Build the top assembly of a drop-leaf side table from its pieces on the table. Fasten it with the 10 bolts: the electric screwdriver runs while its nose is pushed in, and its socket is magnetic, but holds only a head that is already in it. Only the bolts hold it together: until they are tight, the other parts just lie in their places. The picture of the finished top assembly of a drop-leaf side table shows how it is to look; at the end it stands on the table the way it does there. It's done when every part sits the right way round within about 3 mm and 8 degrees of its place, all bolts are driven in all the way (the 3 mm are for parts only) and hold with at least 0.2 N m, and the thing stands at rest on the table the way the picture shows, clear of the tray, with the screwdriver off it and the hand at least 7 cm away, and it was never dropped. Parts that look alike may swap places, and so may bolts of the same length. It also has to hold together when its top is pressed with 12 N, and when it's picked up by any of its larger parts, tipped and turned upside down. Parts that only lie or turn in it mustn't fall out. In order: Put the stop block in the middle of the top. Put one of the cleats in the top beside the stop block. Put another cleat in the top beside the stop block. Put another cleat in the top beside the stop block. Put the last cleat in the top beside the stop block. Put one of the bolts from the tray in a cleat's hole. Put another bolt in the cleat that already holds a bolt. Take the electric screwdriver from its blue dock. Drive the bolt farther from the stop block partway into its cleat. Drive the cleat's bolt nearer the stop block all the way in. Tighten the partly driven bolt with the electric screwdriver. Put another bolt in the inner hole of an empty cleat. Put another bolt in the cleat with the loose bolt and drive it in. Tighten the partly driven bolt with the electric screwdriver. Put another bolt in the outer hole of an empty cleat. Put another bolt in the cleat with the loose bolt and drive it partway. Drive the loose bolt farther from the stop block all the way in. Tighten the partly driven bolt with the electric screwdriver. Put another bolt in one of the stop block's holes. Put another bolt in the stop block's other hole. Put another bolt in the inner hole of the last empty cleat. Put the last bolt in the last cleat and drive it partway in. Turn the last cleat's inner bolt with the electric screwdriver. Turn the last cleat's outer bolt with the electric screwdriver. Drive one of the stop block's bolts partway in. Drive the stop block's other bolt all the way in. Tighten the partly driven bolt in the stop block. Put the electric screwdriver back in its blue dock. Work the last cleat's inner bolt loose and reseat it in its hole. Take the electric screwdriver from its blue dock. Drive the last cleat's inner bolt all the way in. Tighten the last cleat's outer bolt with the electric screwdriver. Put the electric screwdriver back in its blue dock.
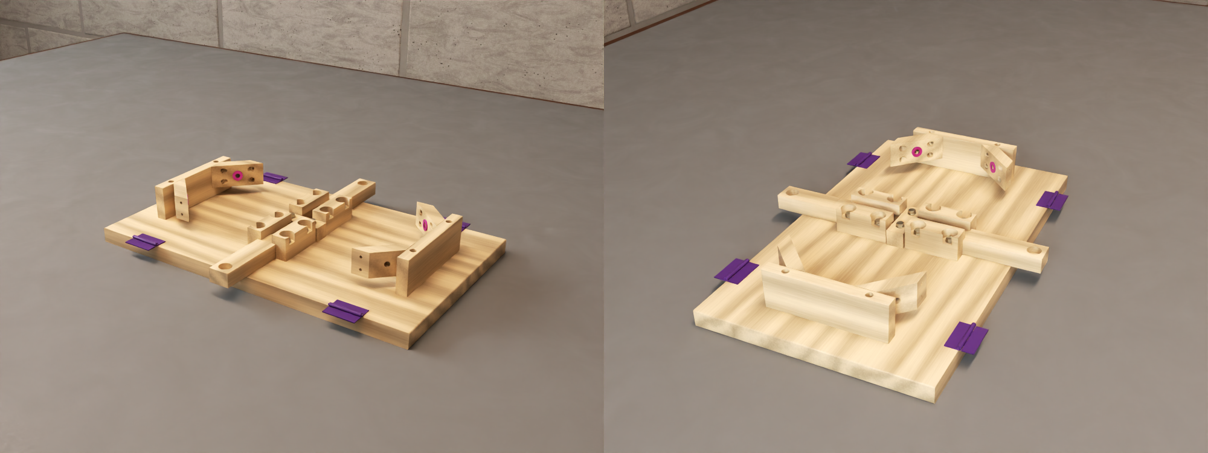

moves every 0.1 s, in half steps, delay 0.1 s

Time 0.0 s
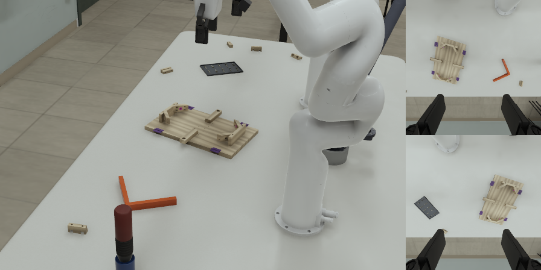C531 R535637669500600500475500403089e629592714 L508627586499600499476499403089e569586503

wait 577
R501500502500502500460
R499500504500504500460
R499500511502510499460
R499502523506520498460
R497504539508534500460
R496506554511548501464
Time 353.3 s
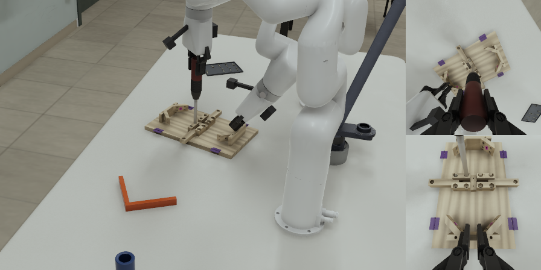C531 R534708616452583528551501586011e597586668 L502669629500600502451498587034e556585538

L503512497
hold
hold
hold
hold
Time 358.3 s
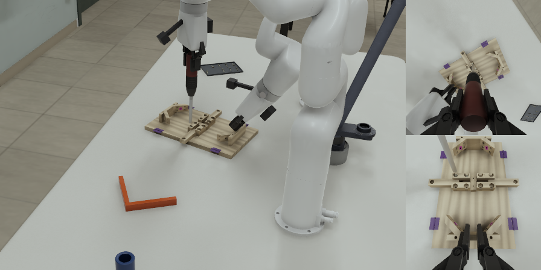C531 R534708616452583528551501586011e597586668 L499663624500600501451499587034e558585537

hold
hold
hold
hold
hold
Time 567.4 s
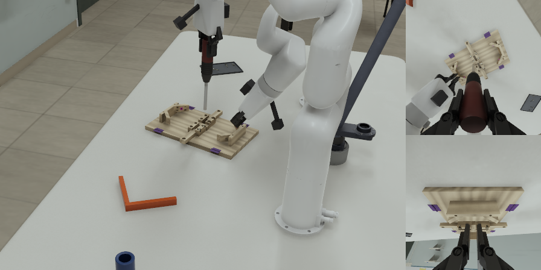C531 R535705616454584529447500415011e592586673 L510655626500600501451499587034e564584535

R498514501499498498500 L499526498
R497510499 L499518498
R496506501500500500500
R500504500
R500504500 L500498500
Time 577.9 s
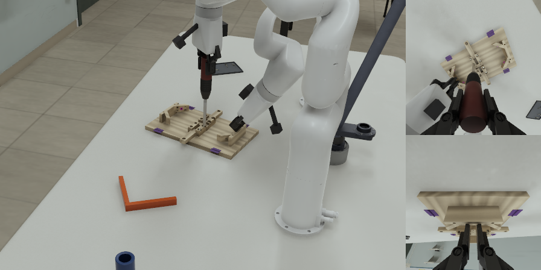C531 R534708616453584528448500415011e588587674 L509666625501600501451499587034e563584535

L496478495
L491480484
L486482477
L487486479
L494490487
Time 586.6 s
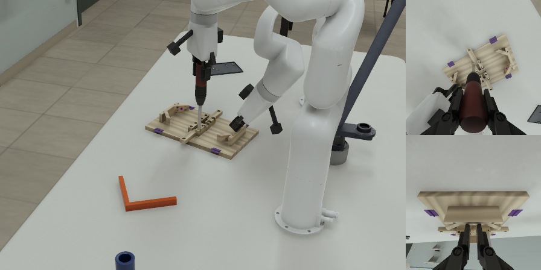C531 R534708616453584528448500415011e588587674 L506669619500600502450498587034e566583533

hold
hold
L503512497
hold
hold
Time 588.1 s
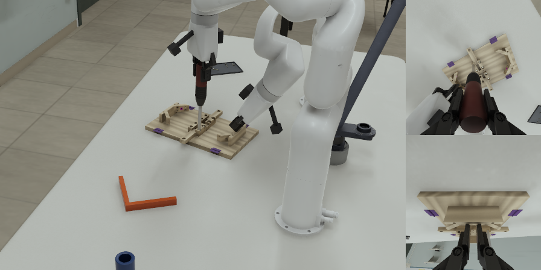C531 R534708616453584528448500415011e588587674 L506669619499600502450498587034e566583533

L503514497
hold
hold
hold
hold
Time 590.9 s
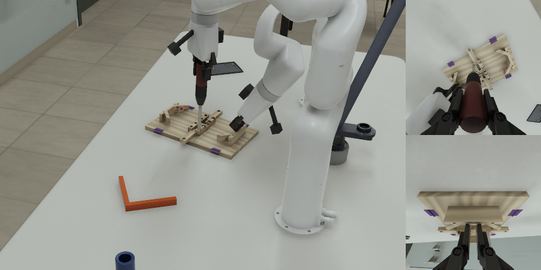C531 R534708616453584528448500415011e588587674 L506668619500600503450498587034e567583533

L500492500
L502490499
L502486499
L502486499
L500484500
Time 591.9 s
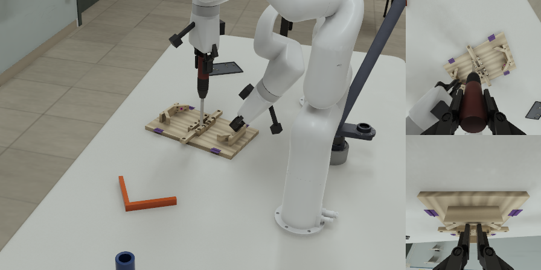C531 R534708616453584528448500415011e588587674 L508664623501600501451499587034e564584534

L507500517
hold
hold
hold
hold
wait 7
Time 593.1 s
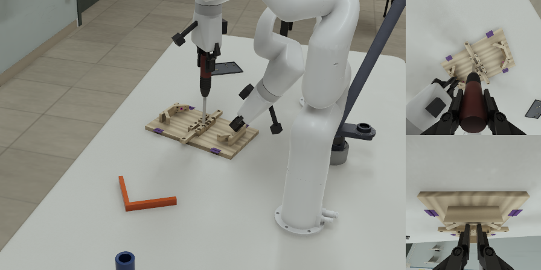C531 R534708616453584528448500415011e588587674 L509664625501600501451499587034e563584535

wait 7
L501500502
L501502502
L500506500
L498508501
L498510501
L500506500
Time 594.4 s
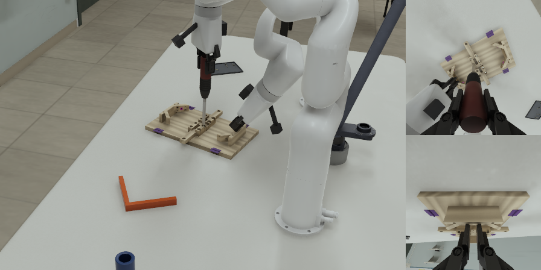C531 R534708616453584528448500415011e588587674 L509667625501600501451499587034e563584535

L500502500
L500500500
L500500500
L500502500
hold
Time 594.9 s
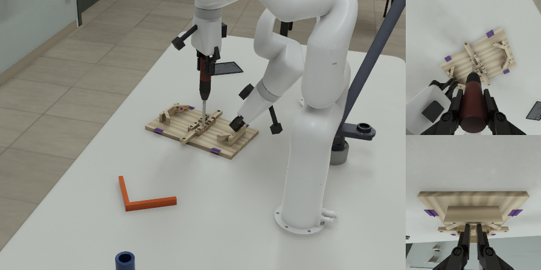C531 R534708616453584528448500415011e588587674 L509667625501600501451499587034e563584535

L502500499
L502504499
L502508499
L503512497
L505514496
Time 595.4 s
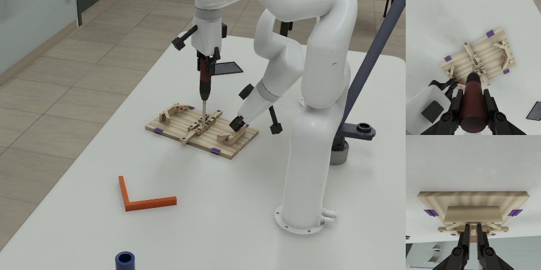C531 R534708616453584528448500415011e588587674 L509668625500600502451499587034e563584535

L503516497
L501514497
L503514495
hold
hold
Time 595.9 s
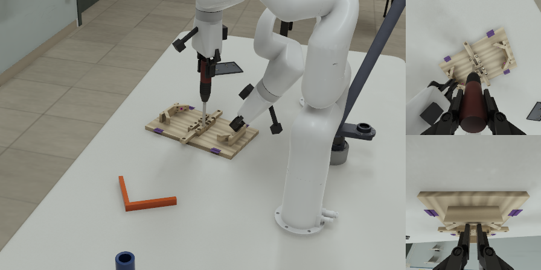C531 R534708616453584528448500415011e588587674 L509669625500600502451498587034e563584535

L501512497
hold
L501512497
hold
hold
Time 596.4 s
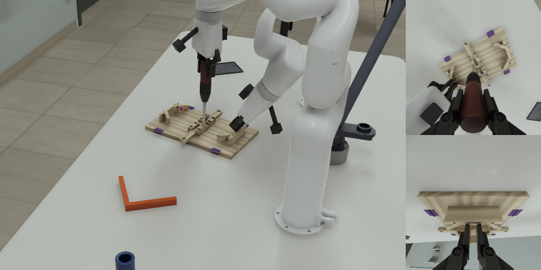C531 R534708616453584528448500415011e588587674 L509669625500600502451498587034e563584535

L501512497
hold
hold
L503512497
hold
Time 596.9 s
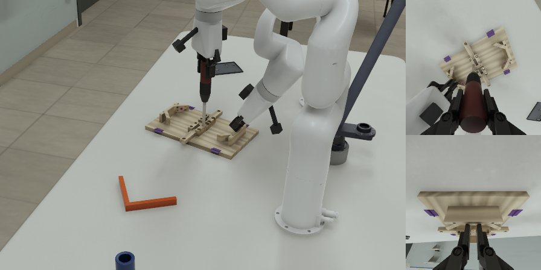C531 R534708616453584528448500415011e588587674 L509669625500600502451498587034e563584535

hold
L501512497
hold
hold
hold
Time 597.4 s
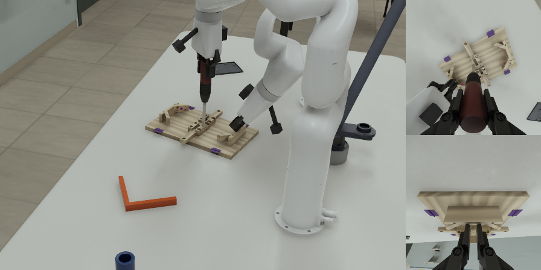C531 R534708616453584528448500415011e588587674 L509669625500600502451499587034e563584535

hold
hold
hold
hold
L501512496
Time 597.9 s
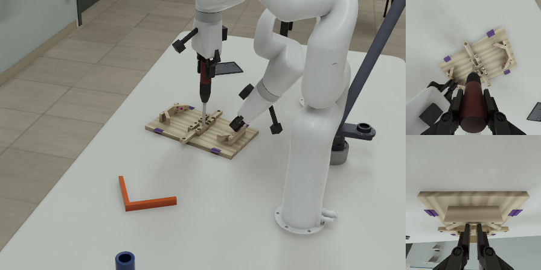C531 R534708616453584528448500415011e588587674 L509669625500600502451499587034e563584535

hold
hold
hold
hold
hold
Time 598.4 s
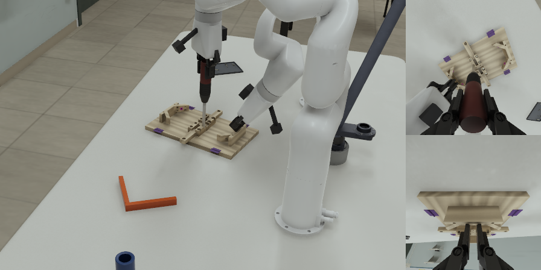C531 R534708616453584528448500415011e588587674 L509669625500600502451498587034e563584535

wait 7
L503510497
L503504495
L503500495
L501498497
L499500498
L500498500
L498496501
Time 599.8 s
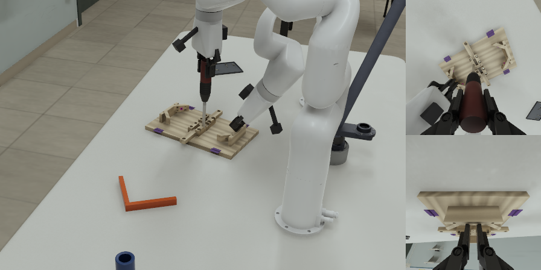C531 R534708616453584528448500415011e588587674 L509668625500600502451498587034e563584535

hold
L500492500
L500488500
L501486502
R501510504 L501486502
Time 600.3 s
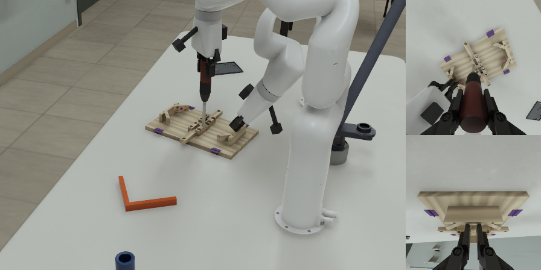C531 R534708616453584528448500415011e588587674 L509667625500600502451499587034e563584535

R501508504 L502488499
R503504501 L500476500
R503502501 L498472501
R501498502 L498476501
R500496500 L499486498
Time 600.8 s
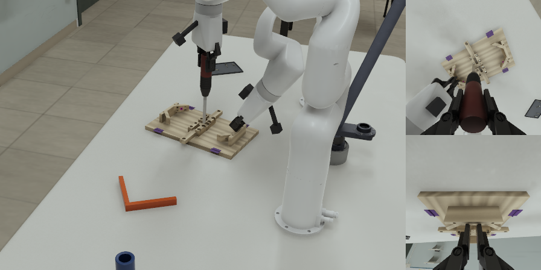C531 R534708616454584529448500415011e588587674 L509663625501600501451499587034e564584535

R500490500
R499490498 L500496500
R500494500
hold
hold
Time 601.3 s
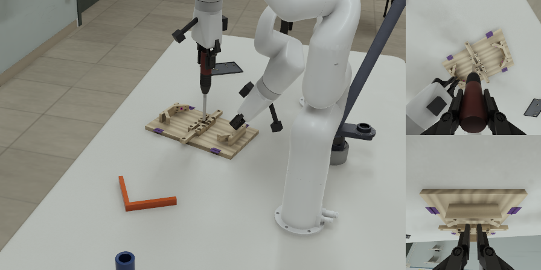C531 R534706616454584529448500415011e590586674 L509662625501600501451499587034e564584535

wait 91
L500494500
L500486500
L500470500
L500456500
R500498500 L498452494
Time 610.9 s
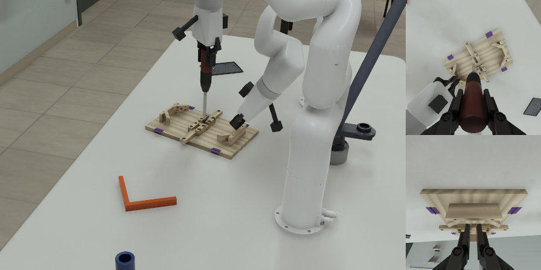C531 R534706616454584529448500415011e590586674 L509657625501600501451499587034e565584534

R497498505 L497458484
R490494516499502498500 L494466462
R481486533498506494500 L492470440
R470476551497510490500 L487470420
R465470568496512487500 L490468407
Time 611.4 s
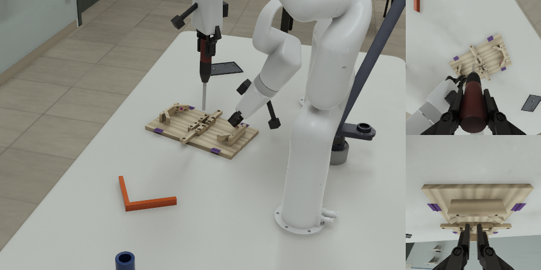C531 R532704620457585529446501416011e598584674 L508649616500600502451499587034e574583529

R457466583493516483500 L489466397
R452466588489518485500 L490474394
R453470597486518483500 L488480395
R457472597486516483500 L488480395
R460474599484518484500 L485482393
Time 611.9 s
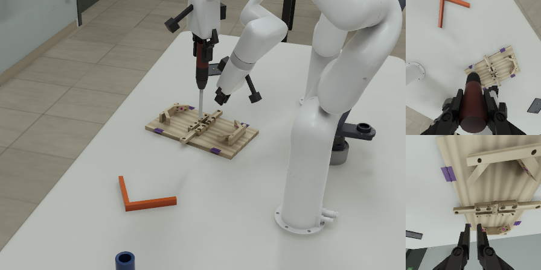C531 R520695645475593526433503425011e613584674 L504642586500600502451499587034e589586522

R465478597481518485500 L483490394
R467482603478518484500 L482496390
R471488601476518484500 L485500392
R472492610474520485500 L484502390
R477498608472520484500 L486508395
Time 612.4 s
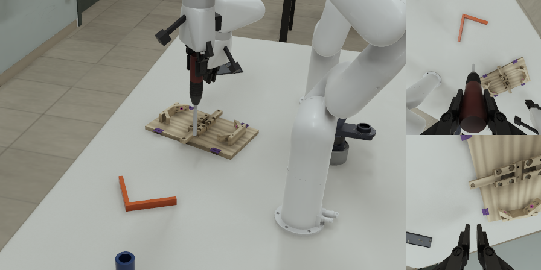C531 R512691669490599511423499436011e611583678 L500641561500600502451499587034e598589518

R484502608467520483500 L488512409
R487504607465520484500 L490510428
R492512607463520482500 L493506452
R491516605461518483500 L496500474
R495522611459520482500 L496498489
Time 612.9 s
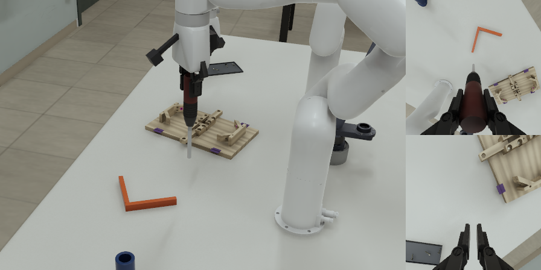C531 R509693699505597478412494453011e596584688 L498643541501600502451499587034e601590517

R499522605459518482500
R506526607456518480500
R510530604454518481500
R513534603454518479500
R515536600451516478500
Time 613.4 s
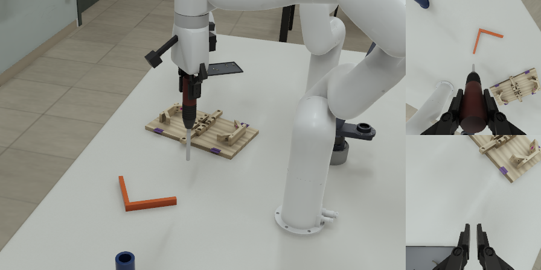C531 R510700726513580441405494470011e576596709 L498643541501600501451499587034e601590517

R516534589454514479500
R517534574460512481500
R511530555471508486500
R508532531481504491500
R502532512
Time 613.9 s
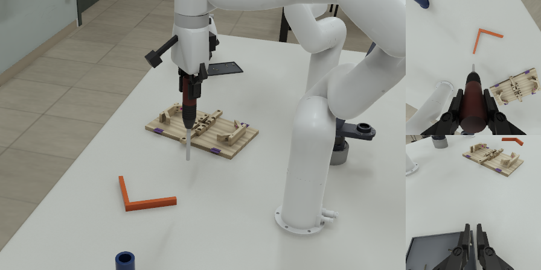C531 R513707743516557420402500480011e566619731 L498643541501600501451499587034e601590517

R501532502496500499500
R500526500
R502518499
hold
R500502500
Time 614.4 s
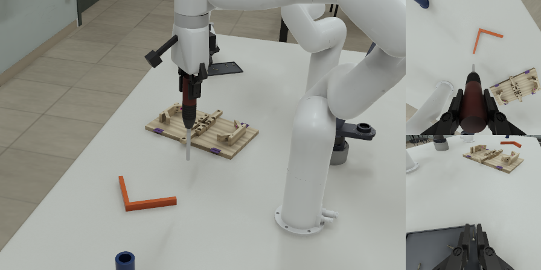C531 R514713744516554418402500480011e565623733 L498643541501600501451499587034e601590517

hold
hold
hold
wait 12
R500502500
R500504500
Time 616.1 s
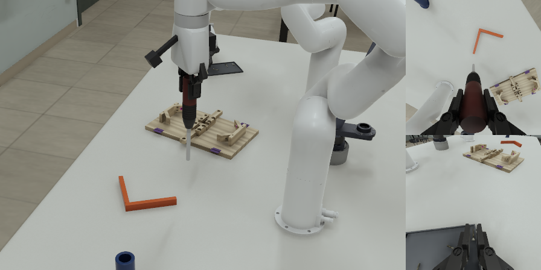C531 R514714744516554418402500480011e565623733 L498643541501600501451499587034e601590517

R500508500
R500510500
R500512500
R500512500
R500512500
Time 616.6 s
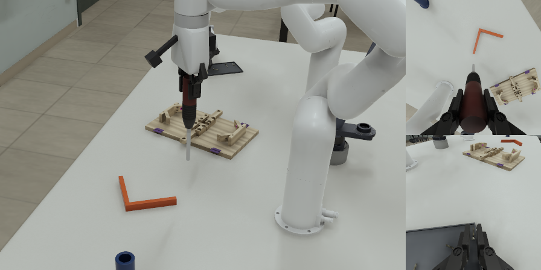C531 R514716744516554418402500480011e565625733 L498643541501600501451499587034e601590517

R500510500500502500500
hold
R502502499500502500500
R502502499500504500500
R504502501500508500500
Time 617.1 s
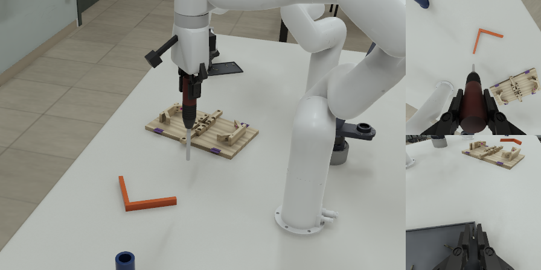C531 R514717744515554417402499482011e565625733 L498643541501600501451499587034e601590517

R504502501502510499500
R507502502502512499500
R509502501499514498500
R500500500500500500500
hold
